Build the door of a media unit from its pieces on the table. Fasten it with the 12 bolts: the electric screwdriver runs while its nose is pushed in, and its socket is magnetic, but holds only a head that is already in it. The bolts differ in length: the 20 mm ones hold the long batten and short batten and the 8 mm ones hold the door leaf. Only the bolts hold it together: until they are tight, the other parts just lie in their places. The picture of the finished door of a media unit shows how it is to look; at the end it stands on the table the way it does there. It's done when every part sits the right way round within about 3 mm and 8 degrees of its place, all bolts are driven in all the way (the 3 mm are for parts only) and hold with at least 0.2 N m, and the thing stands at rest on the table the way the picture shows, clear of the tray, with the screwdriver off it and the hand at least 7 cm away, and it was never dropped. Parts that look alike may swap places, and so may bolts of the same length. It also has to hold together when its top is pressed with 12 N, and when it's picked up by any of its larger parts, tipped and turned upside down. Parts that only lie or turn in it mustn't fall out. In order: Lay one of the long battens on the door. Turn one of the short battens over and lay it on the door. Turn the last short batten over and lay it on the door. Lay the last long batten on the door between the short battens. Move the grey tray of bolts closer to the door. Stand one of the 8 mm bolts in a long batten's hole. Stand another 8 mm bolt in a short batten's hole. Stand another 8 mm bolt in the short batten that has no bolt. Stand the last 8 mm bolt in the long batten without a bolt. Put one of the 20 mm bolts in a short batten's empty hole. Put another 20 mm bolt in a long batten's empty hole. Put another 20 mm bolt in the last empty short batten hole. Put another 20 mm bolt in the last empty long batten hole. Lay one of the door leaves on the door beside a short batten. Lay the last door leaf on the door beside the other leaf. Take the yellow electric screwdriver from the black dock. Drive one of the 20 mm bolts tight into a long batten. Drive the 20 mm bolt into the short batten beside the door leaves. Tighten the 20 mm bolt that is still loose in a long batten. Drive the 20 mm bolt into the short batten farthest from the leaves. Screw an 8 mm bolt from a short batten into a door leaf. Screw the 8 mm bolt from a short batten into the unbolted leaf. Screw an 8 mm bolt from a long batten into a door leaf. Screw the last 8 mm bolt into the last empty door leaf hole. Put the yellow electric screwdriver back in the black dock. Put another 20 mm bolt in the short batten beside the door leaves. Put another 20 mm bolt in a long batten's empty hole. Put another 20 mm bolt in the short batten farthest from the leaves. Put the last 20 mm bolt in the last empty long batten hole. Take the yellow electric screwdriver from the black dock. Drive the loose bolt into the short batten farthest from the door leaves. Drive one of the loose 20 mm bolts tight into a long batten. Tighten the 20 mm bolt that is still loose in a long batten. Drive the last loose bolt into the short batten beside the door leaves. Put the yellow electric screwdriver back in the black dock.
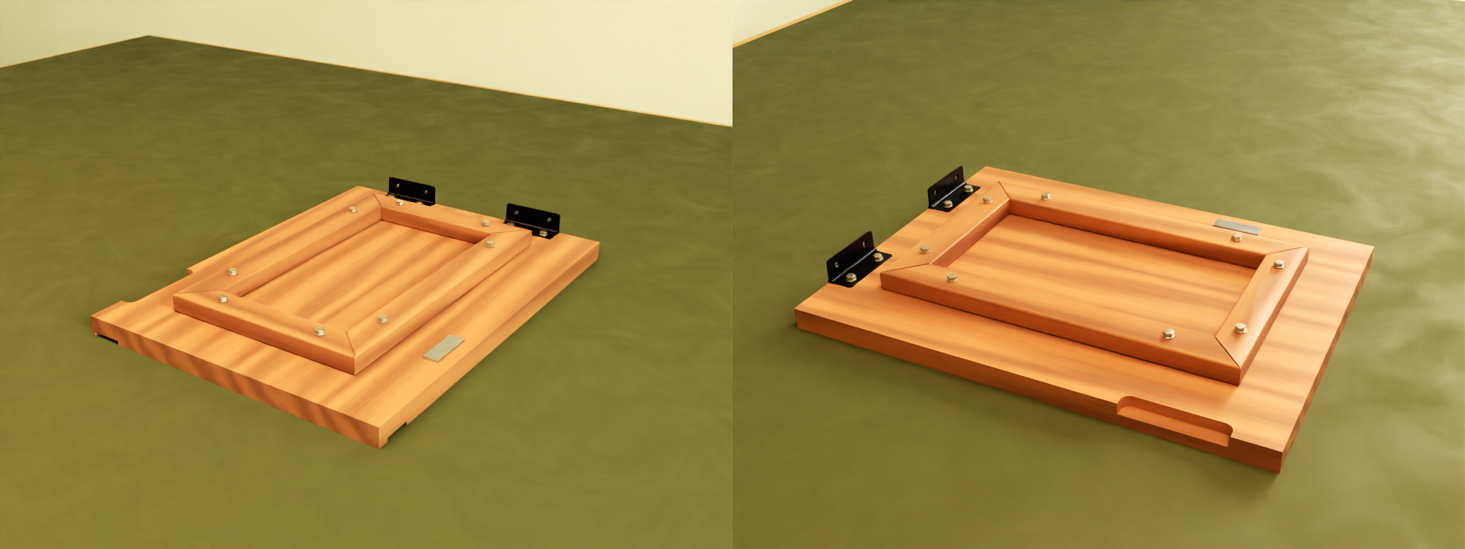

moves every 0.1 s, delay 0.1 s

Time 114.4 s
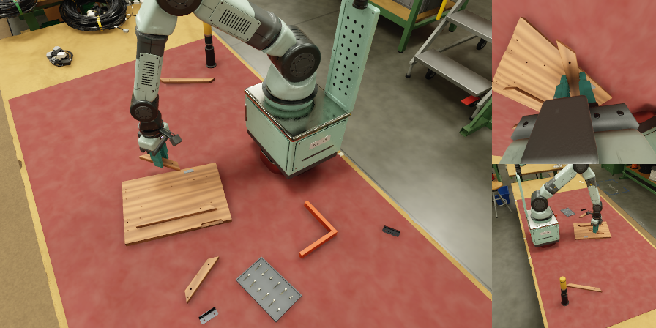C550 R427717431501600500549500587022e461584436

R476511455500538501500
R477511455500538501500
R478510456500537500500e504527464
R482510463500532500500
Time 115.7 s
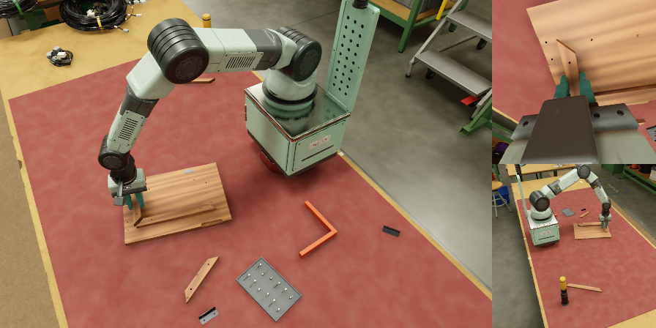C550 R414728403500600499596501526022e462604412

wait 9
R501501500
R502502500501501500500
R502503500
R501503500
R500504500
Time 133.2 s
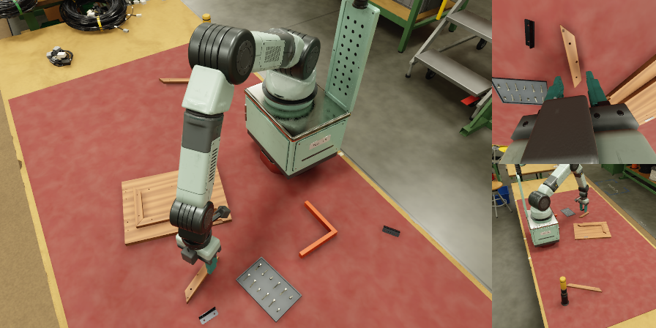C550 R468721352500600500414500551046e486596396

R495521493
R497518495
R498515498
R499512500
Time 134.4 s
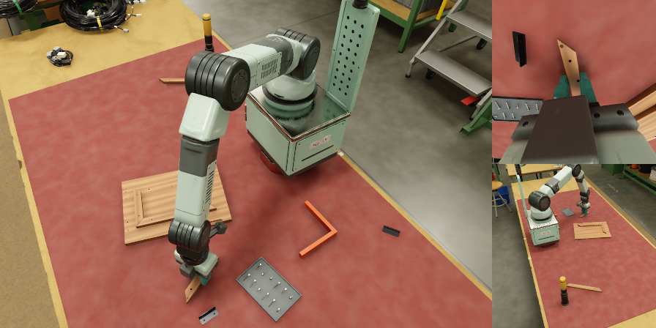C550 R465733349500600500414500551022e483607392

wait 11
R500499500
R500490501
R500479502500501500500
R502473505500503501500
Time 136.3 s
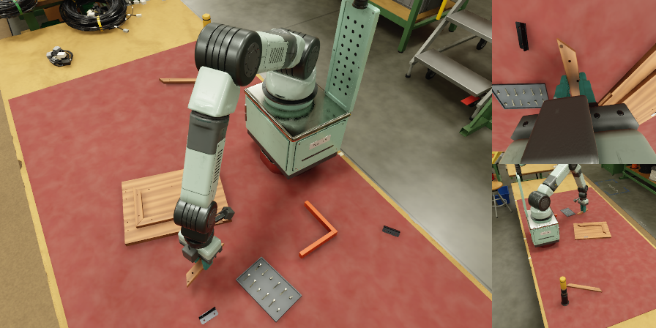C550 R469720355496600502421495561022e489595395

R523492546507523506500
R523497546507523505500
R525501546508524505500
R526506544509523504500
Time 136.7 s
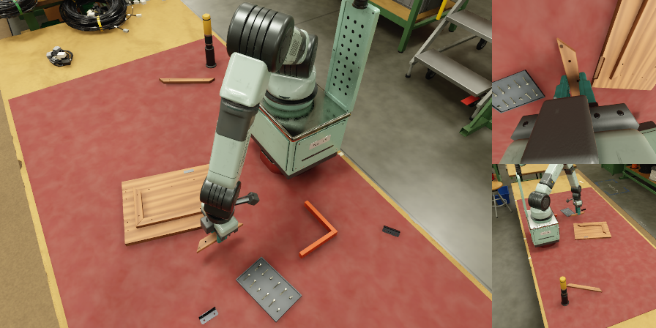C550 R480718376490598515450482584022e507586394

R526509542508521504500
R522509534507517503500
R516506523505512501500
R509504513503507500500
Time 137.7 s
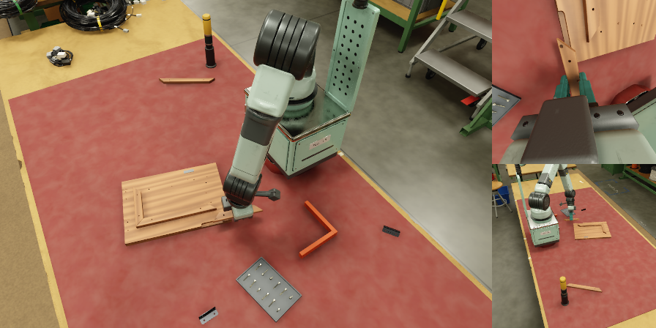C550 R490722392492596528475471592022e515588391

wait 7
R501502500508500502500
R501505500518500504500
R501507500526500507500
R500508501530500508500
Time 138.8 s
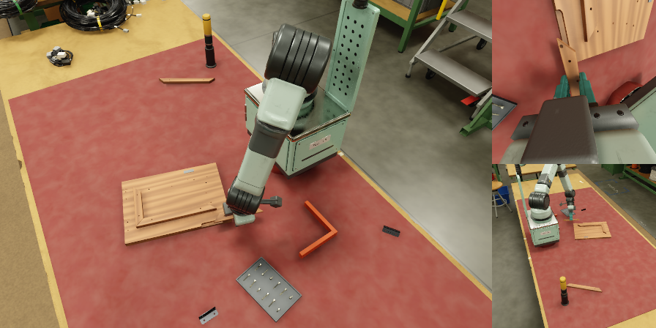C550 R490723392488587548477450584022e523598384

R500507500530500508500
R501506500530500508500
R501505500523500506500
R501506502514500504500
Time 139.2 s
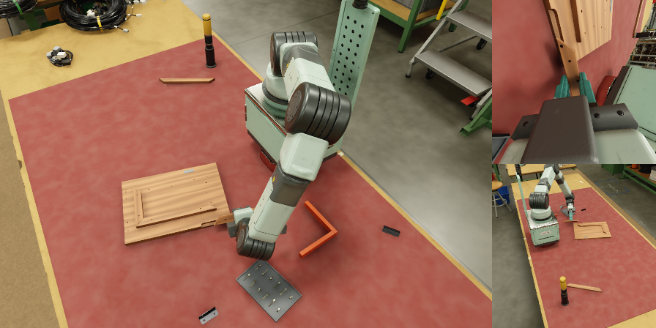C550 R490726392480562576484421560022e530616377

R500506503506500502500
R500507503
R499506502
R500505501
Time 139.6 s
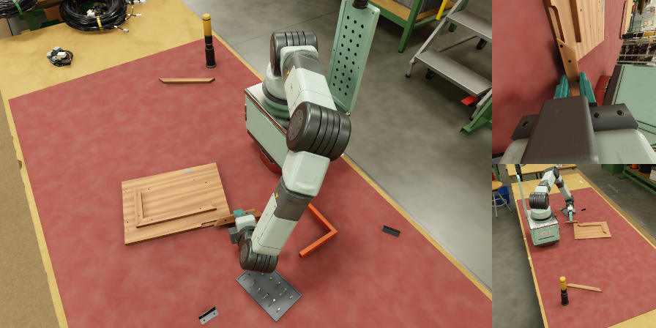C550 R490729393478555581486416553022e531626375

R500503500
hold
hold
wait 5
R500500501500500500514
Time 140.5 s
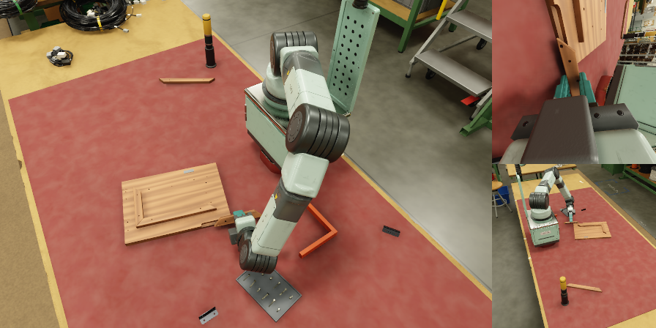C550 R490729393478555581486416553022e531626375

R500500501500500500504
hold
hold
R500501499
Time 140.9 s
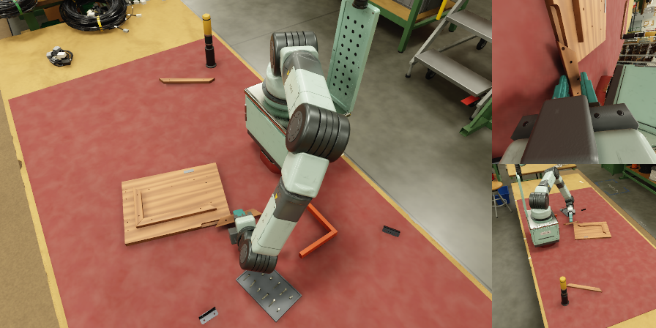C550 R490729393478555581486416553026e531626375

R501500497
R502499494500500499503
R502499494496500499500
R500499496490500498510
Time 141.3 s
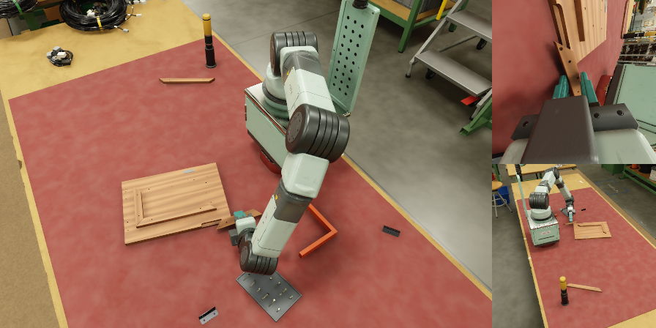C550 R491729391479557580485418555029e531626375

R500500498481500495500
R500502498472500493508
R500500499468500492500
R500499497466500491509
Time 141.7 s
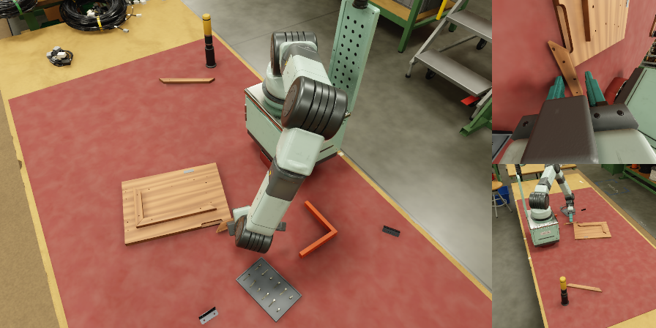C550 R491729391484578560480438575043e528613377

R500497499467500491500
R501496500468500492505
R501497499470500493500
R500498498474500494500
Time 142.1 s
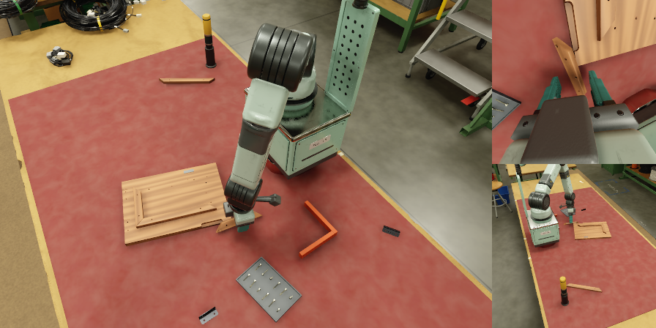C550 R491728391495598518474481595056e512593388

R500504498485500496500
R500511499494501498500
R501513498
R501510496
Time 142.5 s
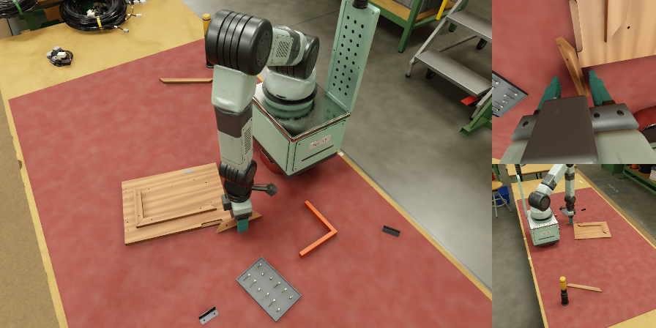C550 R491732390500600500475500597056e493591395

R501503493
R502500492
R502498492
R502498492
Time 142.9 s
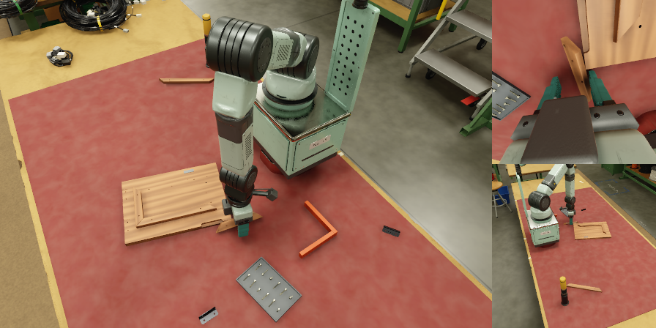C550 R492732387500600500475500597056e495592394

R501498492
R502498492
R502497492
R502495492
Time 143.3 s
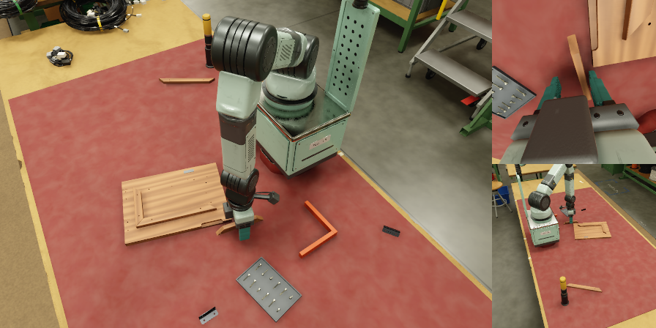C550 R493731384500600500475500597056e497592394

R502495493
R502496493
R502497492
R502497493500500500497
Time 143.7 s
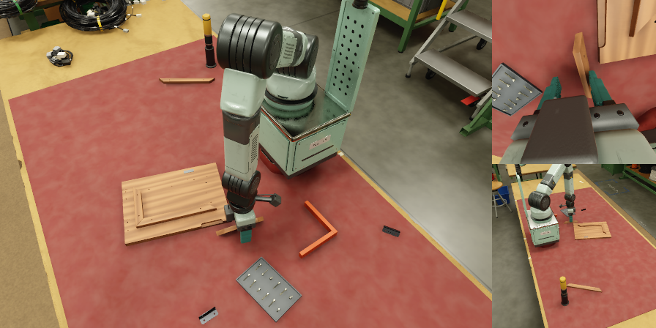C550 R494729381500600500475500597056e499590394

R503493500
R504489507500500500492
R505485513
R506483516
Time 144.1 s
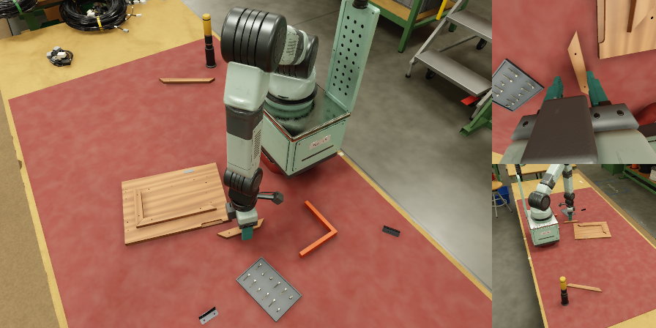C550 R495725383500600500475500597048e501586396

R506484514
R504488509
R502494504
R501498502500500500503
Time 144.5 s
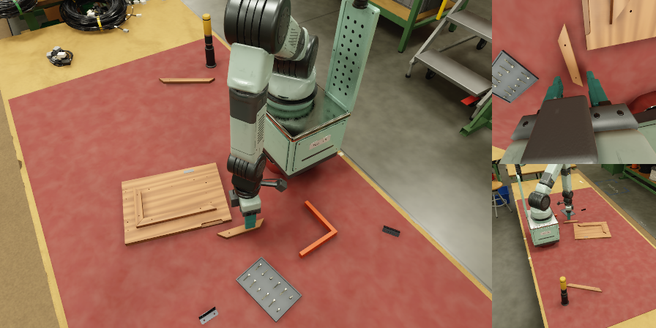C550 R497720387500600499475500597048e502581400

hold
hold
R500500500500500500496
hold
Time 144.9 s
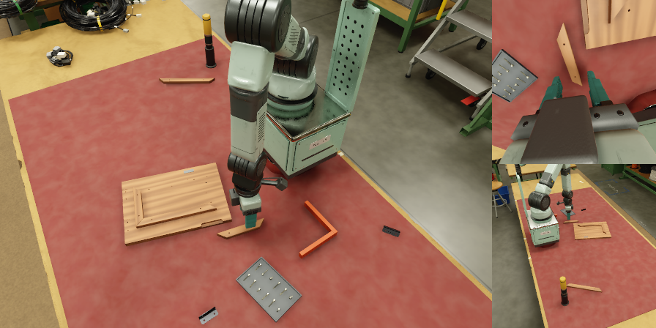C550 R497720387500600499475501597051e502581400

hold
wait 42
R500501500500500500493
R497505498500498500500
R492512496500494500489
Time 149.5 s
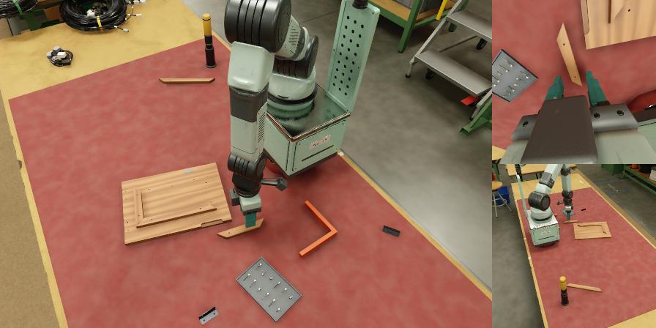C550 R497721387500600499474501596039e502582399

R489518496500493500500
R490522497500494500500
R494520497500496500500
R498517498
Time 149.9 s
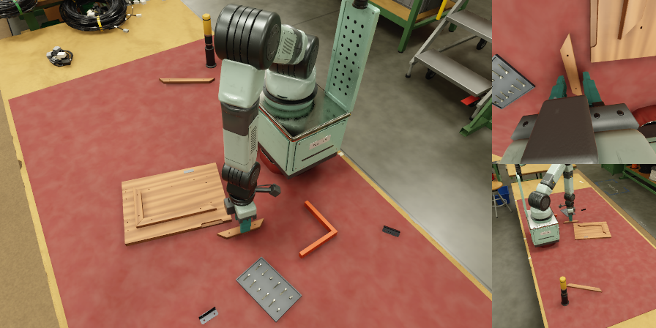C550 R493729385500600500465500594034e497589395

R500514499
R500512499
R500507500
R500502500
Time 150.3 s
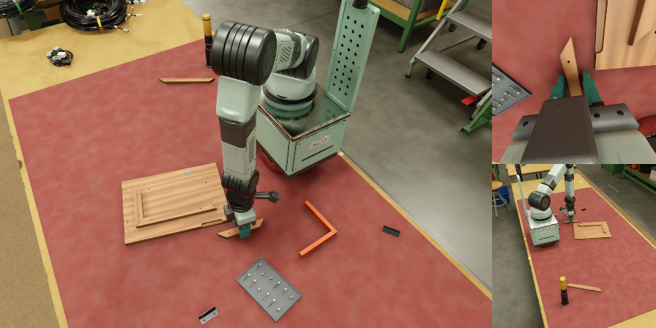C550 R493734385500600500465500594034e496594393

hold
R500500500500500500466
hold
hold
hold
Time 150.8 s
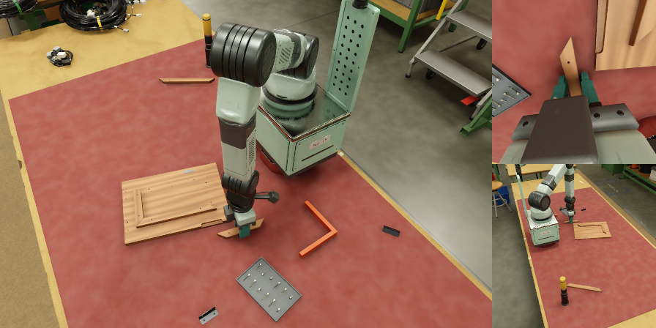C550 R493734385500600500465500594022e496594393

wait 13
R500499500
R500490499
R499480499
R498475502500503500500
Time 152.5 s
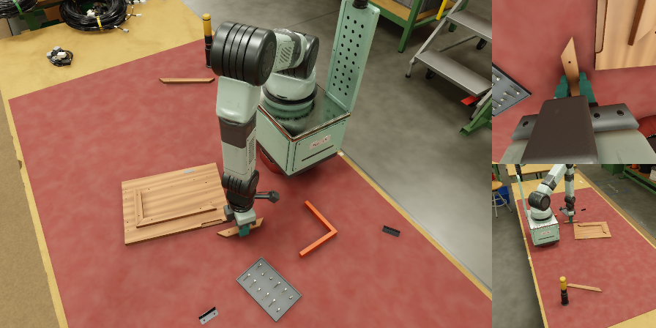C550 R493732385500600500465500594022e496593393

R497475505500507500500
R492480511500515500500
R487487516500523500500
R484494521501530500500
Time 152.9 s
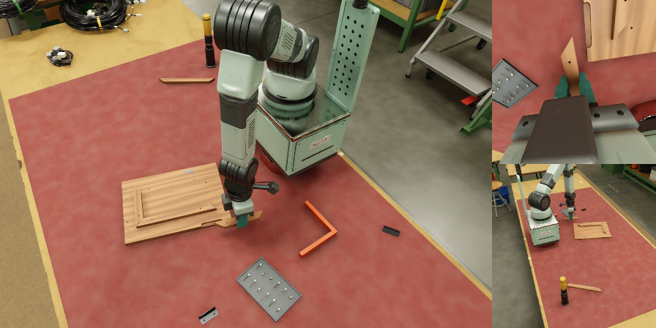C550 R491723387500600499475501597022e497584399

R482500523501534500500
R481503524500536500500
R481503526500537500500
R482503526500536500500
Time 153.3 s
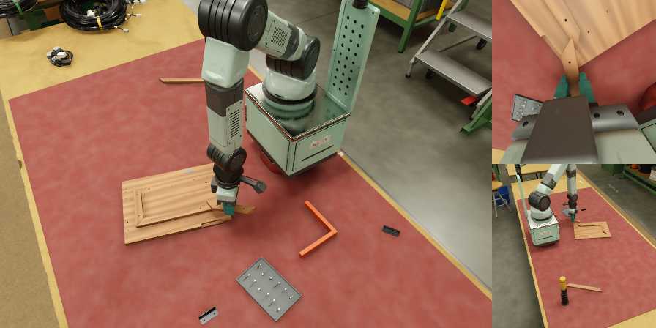C550 R483722397500600500529500596022e487582407

R481503526500537501500
R482503525500537500500
R482502524500536500500
R482502524500535500500
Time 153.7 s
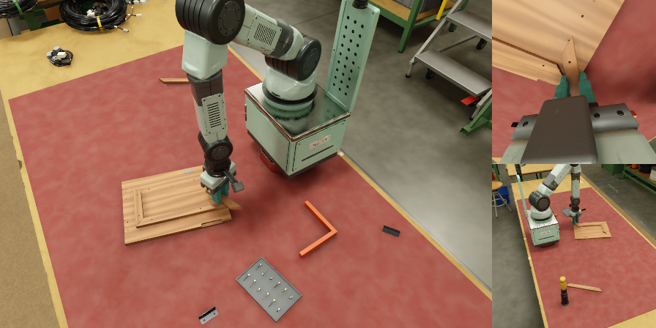C550 R475723408500600500574500567022e476583415

R482502524500533500500
R486503519500526500500
R490505513501517500500
R495509506501509500500
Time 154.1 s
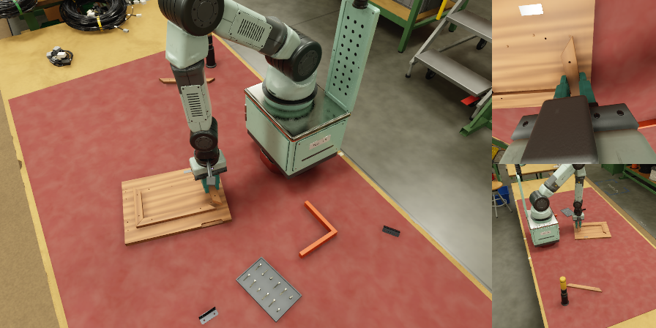C550 R469724416500600500594500533022e470584422

R497512502
R499509500
hold
hold
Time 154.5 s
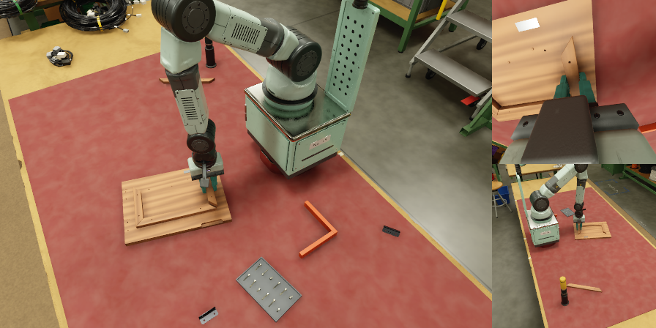C550 R467728418500600501597500526022e466588422

R500500500
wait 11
R499501499
R498502498499500500500
R498502498
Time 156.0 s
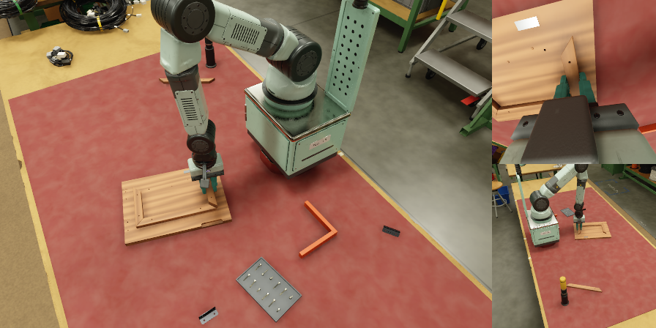C550 R467728417500600500597500526022e465588423

R498502499
R499503500
hold
R500502500
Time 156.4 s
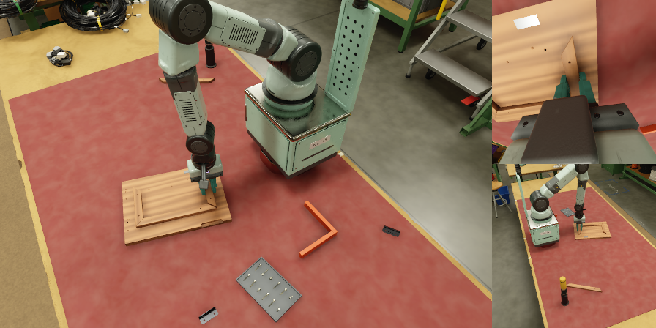C550 R467729417500600500597500526022e464589423

R499503499
R499503499
R500503499
R500503499
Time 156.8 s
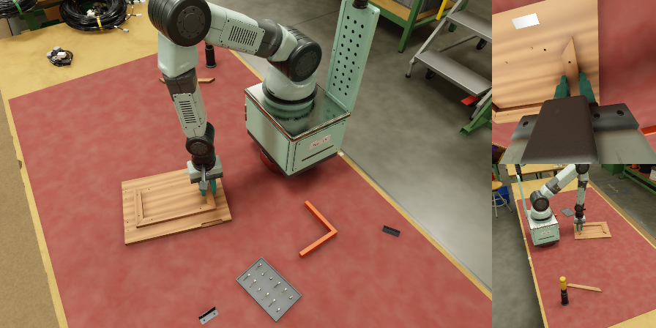C550 R466730417500600500597500526022e464590422

R499503499
R499503501
hold
R500502502
R500502501
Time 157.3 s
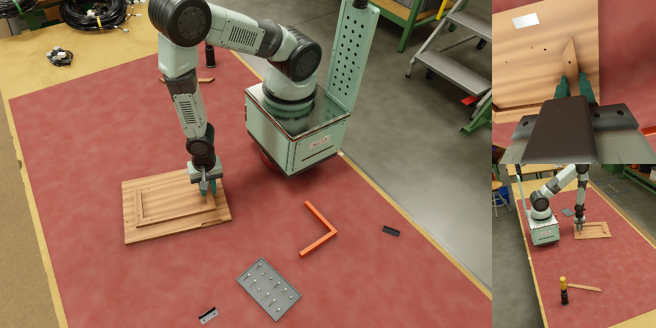C550 R466730417500600500597500526022e464590422

hold
R500502500
hold
hold
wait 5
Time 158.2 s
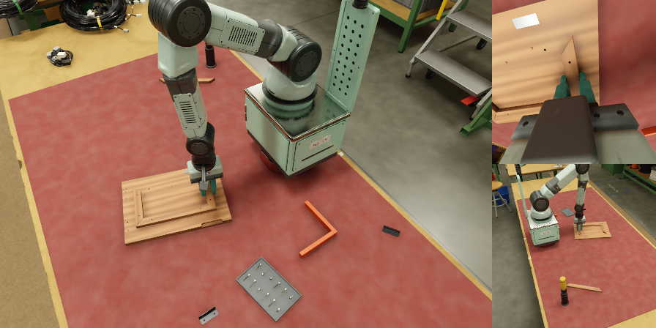C550 R466730417500600500597500526022e464590423

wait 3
R500503500
hold
R500503500500500500515
R500503500500500500512
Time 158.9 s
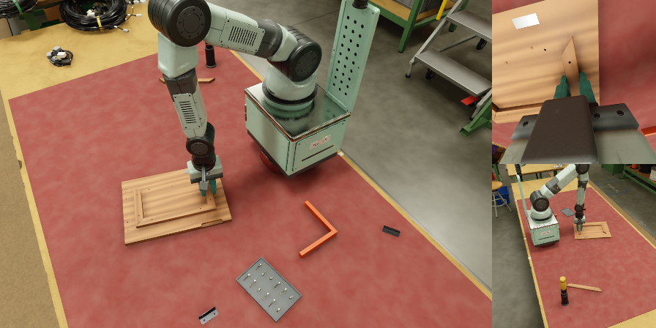C550 R466730417500600500597500526022e464590423

hold
hold
R500498499
R501492499
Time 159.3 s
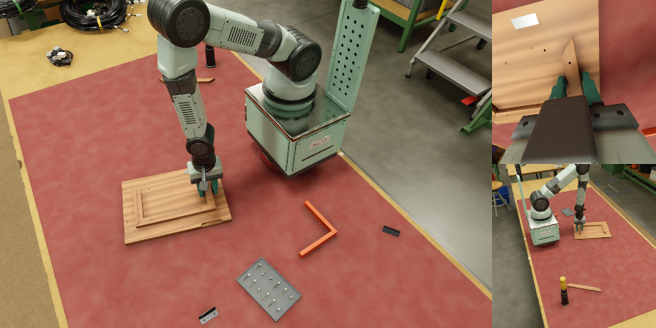C550 R466731417500600500597500526034e463591423

R501484497500500500507
R501478493
R502477488500500500512
R503480488
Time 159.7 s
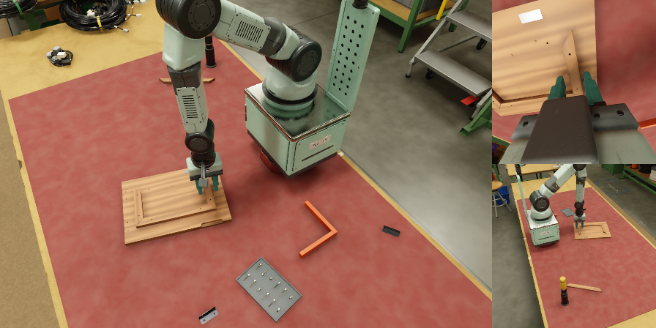C550 R467723414500600500597500526046e472583420

R503484490
R501491495
hold
hold
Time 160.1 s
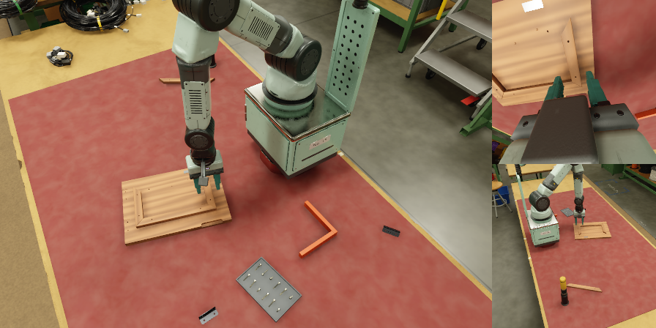C550 R468718412500600500597500526046e478579418

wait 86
R499500501
R495500510500497500500
R489499521500494500500
R482498533500490500500
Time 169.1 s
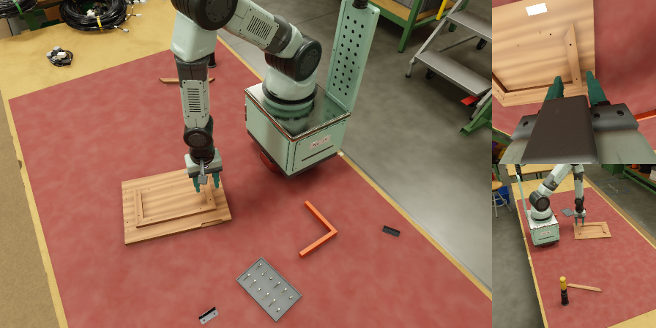C550 R466718414500600500596500529046e477579419

R477498540500487500500
R473500545500486500500
R472502546500486500500
R473504547500486500500
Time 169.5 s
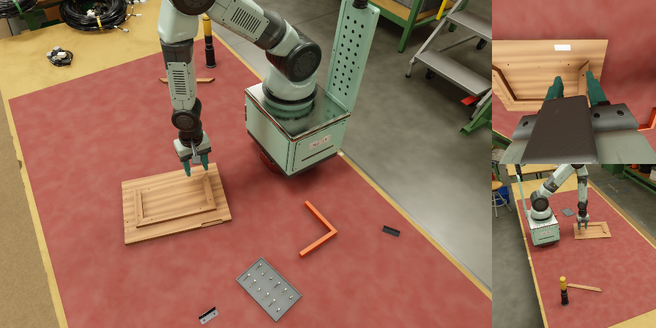C550 R455718434500600500588500548046e465579437

R476503546500487500500
R478501545500487500500
R481499543500487500500
R483500543501487500500
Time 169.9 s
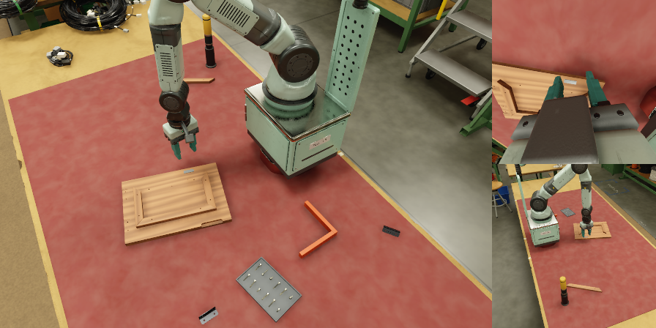C550 R445719452500600499577500564046e460580454

R484501545501488501500
R486501547500488500500
R487501549500488500500
R489500548500488500500
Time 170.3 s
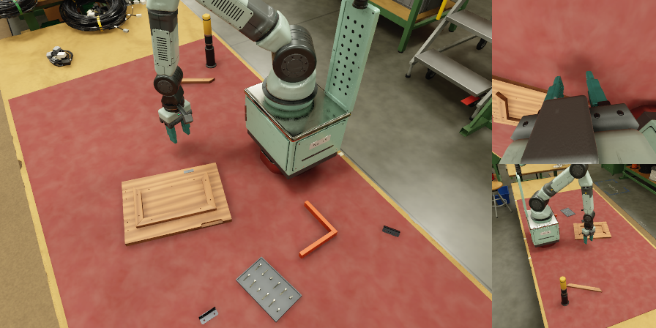C550 R439719472500600500564500577046e458581470

R491499548500488500500
R494500549500488500500
R497501549501488500500
R500500549501489500500
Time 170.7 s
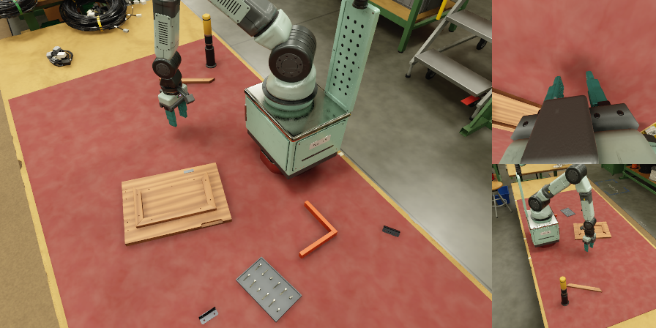C550 R436719490500600500552500586046e459582483

R501500549500489500500
R503501550500489500500
R505503549500489501500
R507503550500490501500
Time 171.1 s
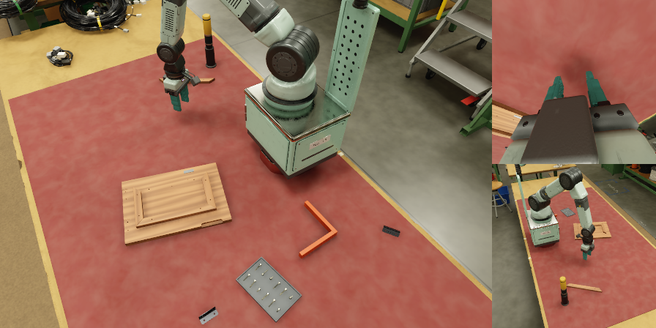C550 R437720513500600500535500594046e465585503

R508502553500490500500
R507501553501489500500
R507501553501489500500
R507501554500490500500
